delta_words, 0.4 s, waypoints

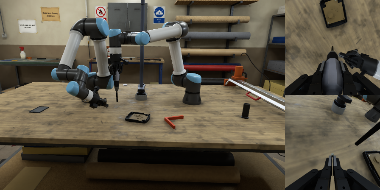R -250 433 1239, 53 58 62, 85 -31 -42, 2. L -170 241 1261, 1 100 -1, -53 0 -85, 31. Camera 1260, 0 28 96, 100 -1 0

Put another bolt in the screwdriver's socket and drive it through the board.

R right 62 near 2 tipaway 15 cw 5 tipleft 10 close 2 L up 2 tipaway 0 close 10
